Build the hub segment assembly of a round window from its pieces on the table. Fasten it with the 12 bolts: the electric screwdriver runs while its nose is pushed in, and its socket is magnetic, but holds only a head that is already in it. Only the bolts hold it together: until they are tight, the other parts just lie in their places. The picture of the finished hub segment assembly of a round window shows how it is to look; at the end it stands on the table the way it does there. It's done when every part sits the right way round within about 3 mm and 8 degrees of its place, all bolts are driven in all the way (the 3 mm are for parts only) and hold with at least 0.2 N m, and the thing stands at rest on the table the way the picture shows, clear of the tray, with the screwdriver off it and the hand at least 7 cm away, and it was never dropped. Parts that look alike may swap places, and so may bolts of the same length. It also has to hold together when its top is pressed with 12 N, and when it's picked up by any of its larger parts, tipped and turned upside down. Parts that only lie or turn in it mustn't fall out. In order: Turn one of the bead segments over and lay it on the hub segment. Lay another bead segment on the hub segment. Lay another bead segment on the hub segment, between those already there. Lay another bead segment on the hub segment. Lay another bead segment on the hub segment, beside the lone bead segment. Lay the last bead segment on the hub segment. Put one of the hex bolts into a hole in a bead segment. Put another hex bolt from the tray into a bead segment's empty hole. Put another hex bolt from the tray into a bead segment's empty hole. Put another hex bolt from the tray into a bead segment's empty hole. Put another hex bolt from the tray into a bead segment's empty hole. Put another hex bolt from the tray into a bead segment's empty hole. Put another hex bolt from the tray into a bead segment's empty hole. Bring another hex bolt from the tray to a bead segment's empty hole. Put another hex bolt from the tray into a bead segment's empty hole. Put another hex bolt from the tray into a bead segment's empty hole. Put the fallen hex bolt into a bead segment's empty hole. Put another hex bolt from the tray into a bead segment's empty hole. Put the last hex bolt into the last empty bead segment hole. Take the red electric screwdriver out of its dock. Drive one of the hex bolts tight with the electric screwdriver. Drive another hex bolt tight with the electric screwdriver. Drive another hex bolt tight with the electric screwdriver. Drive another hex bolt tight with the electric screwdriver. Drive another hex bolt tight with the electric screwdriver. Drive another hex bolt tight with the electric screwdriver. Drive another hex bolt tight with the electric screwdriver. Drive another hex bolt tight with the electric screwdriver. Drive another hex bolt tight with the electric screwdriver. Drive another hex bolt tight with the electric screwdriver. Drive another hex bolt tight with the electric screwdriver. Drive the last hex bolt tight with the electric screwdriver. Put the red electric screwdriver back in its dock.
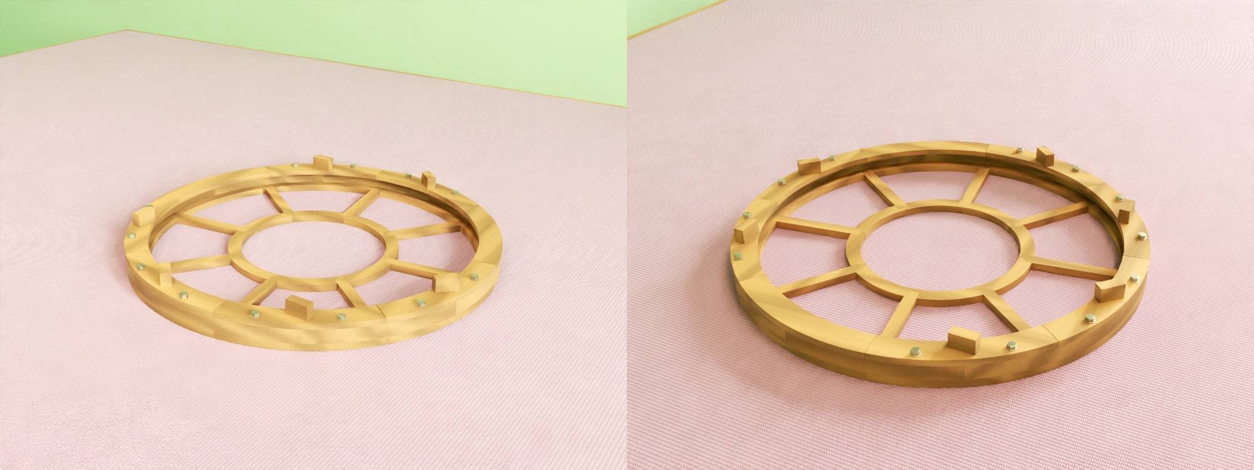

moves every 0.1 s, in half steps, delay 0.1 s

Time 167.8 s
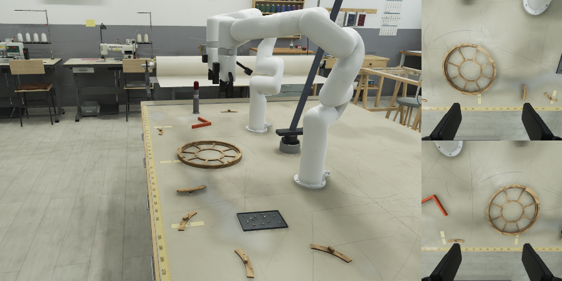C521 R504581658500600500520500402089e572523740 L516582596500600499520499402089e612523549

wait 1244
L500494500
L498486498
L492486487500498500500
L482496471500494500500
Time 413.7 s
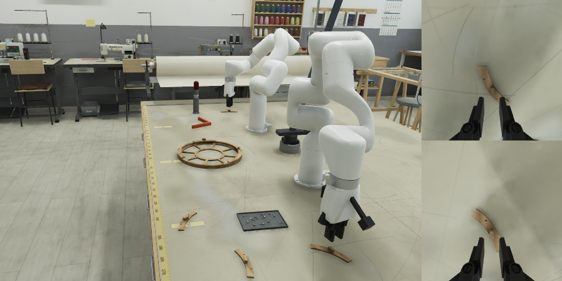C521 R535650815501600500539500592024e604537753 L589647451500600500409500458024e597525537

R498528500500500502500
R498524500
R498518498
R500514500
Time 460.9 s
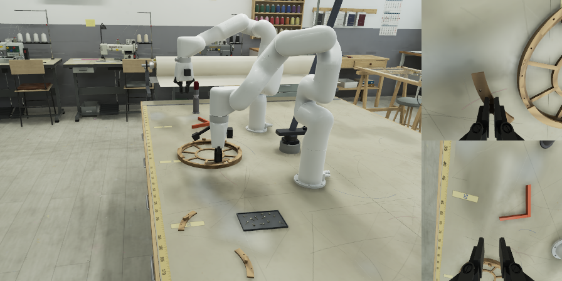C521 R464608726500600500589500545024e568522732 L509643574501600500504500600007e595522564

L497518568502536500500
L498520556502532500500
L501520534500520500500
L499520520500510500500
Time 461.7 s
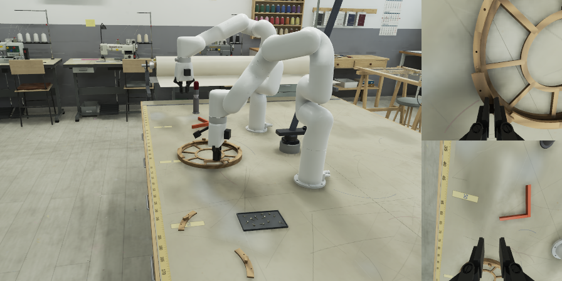C521 R464608726500600500589500545024e568522732 L509650590501600501532499595007e586523564

hold
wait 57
L500502500
L500506498
L500510498
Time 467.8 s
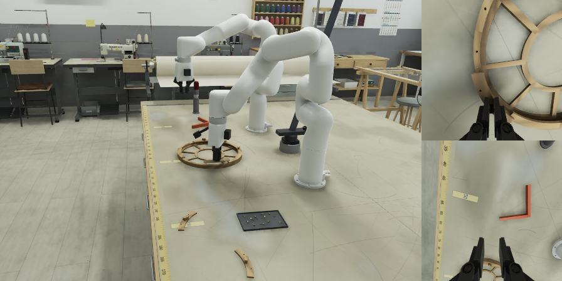C521 R464608726500600500589500545024e568522732 L509650590501600501531499595007e586523564

L500512498
L500510498
L500506500
L500502502
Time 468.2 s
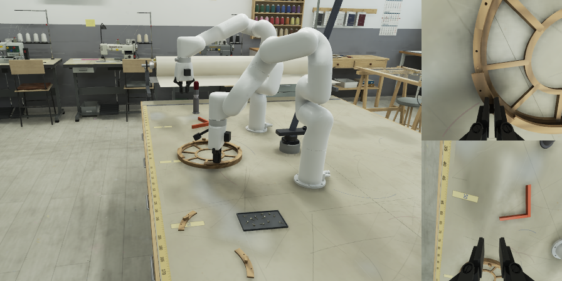C521 R464608726500600500589500545024e568522732 L509652590501600501531499595007e584524563

L499502504
L499502504
hold
L498500502
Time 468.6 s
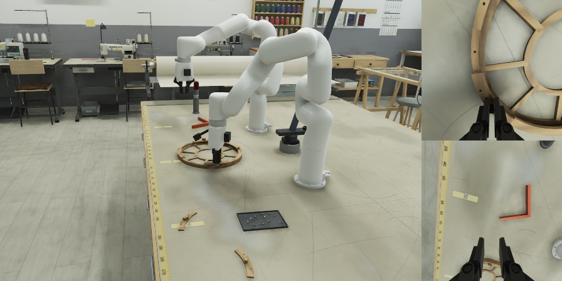C521 R464608726500600500589500545024e568522732 L509653590501600501531499595007e583524563

L500502502
L500504502
L500504500
L500504500
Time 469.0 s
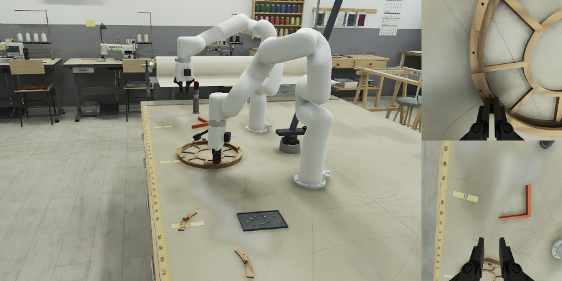C521 R464608726500600500589500545024e568522732 L509653591501600501531499595007e582524563

L500506498
L500508498
L500500500
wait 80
L500500498500500500517
hold
hold
hold
hold
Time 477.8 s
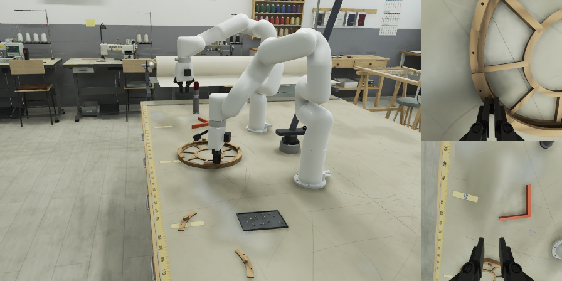C521 R464608726500600500589500545024e568522732 L509653591501600501532499595007e582524563

hold
L500500500
hold
hold
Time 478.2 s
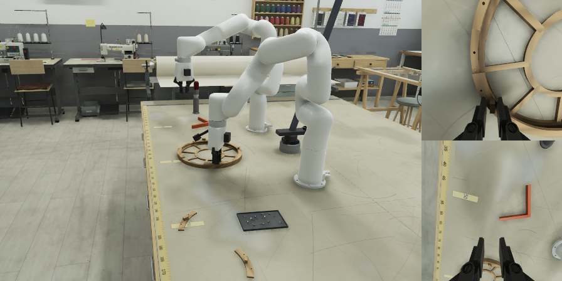C521 R464608726500600500589500545024e568522732 L509653590501600501531499595022e582524563

hold
L500498500
L500490498
L497482492
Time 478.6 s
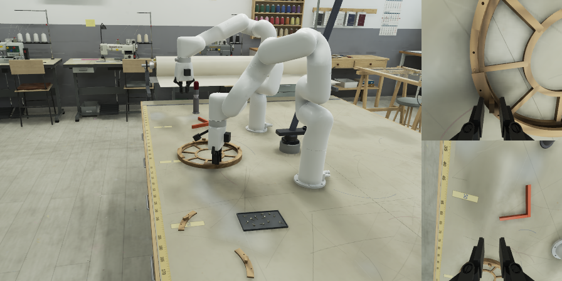C521 R464608726500600500589500545024e568522732 L509653590501600501531499595024e582524563

L495474479500494500500
L489470462500488500500
L482468441500480500500
L476470422500474500500
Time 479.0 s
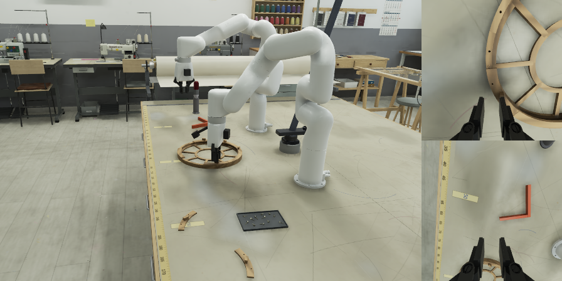C521 R464608726500600500589500545024e568522732 L507648585501600500526499597024e587523563

L478476412500470500500
L482482409500468500500
L485484405500468500500
L484484409500472500500
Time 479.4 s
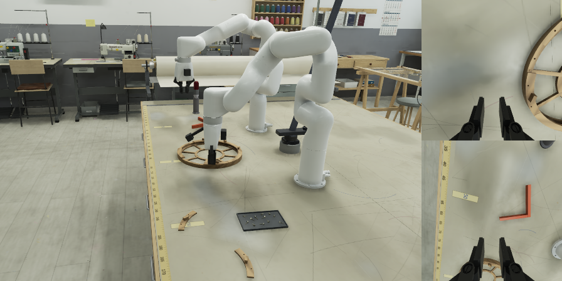C521 R464608726500600500589500545024e568522732 L503643566500600501503499600024e590522562

L487486403500472500500
L493490404500472500500
L495488402498470500500
L499490403498472500500
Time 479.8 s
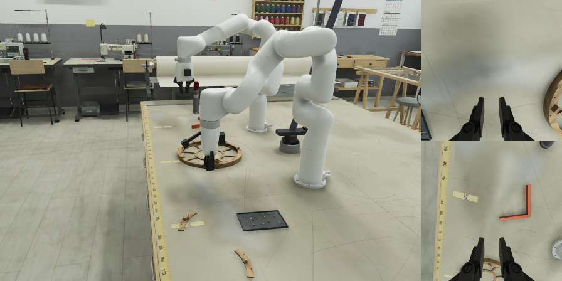C521 R464608726500600500589500545024e568522732 L500640545500600501482499598024e589523559

L502492397500472500500
L505496400500472498500
L505494400500472500500
L507496402500472500500
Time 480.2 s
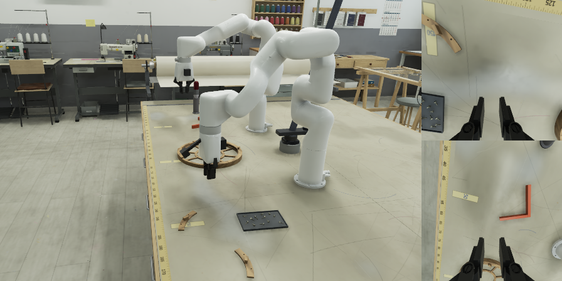C521 R464608726500600500589500545024e568522732 L501638524500600501462499592024e587523555

L511498401500472500500
L516498397498472500500
L518498399498474500500
L520498400500474500500
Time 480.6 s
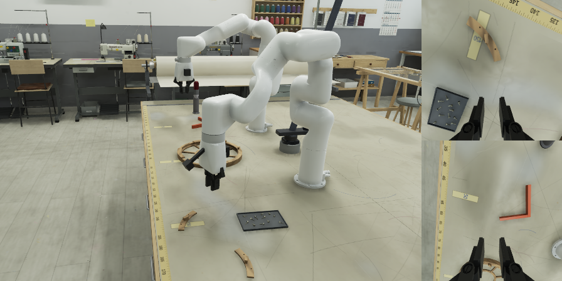C521 R464608726500600500589500545024e568522732 L503638502500600500444500583024e584525549

L526502399500472500500
L527504403500472500500
L529506407500472500500
L531504405498472502500
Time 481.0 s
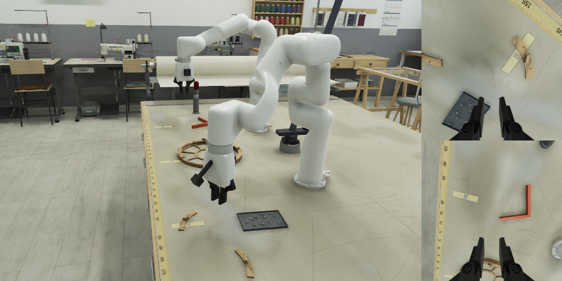C521 R464608726500600500589500545024e568522732 L509638481500600501428500569024e581527543

L532504411498474502500
L534504412500472500500
L539508408500470500500
L538510410500472500500
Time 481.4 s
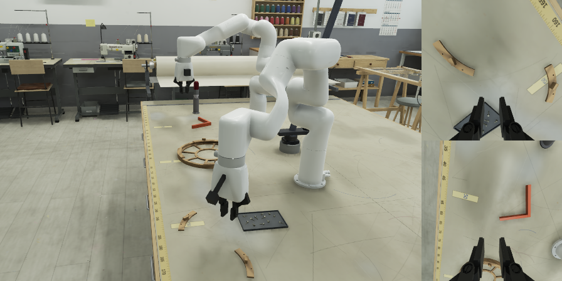C521 R464608726500600500589500545024e568522732 L516639461500600501415500553024e578530536

L539514417500472500500
L536514424500472500500
L530520441500476500500e499520466
L523522461498482500500
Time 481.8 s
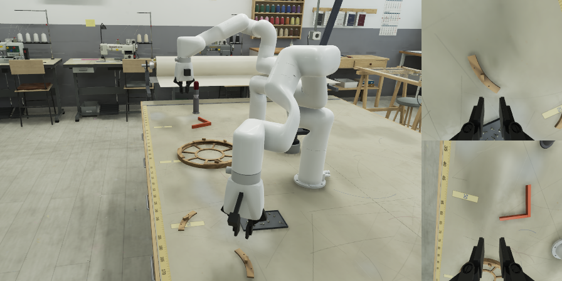C521 R464608726500600500589500545024e568522732 L525643443500600501405500532024e575537525

L517520476498490500500
L506514489
L503508494
L500506498
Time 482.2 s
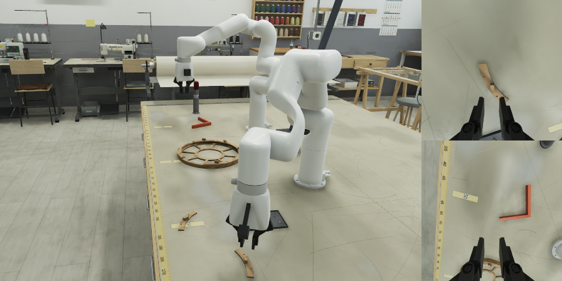C521 R464608726500600500589500545024e568522732 L527646440500600500404500528024e575538523

L500502500
hold
hold
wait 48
L500506500
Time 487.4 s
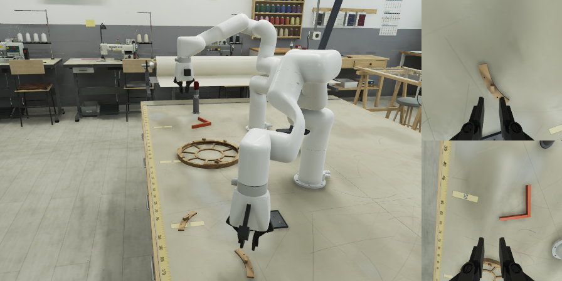C521 R464608726500600500589500545024e568522732 L527646440500600500404500528024e575539523

L498518498
L499528496
L497530496
L497526496500498502500
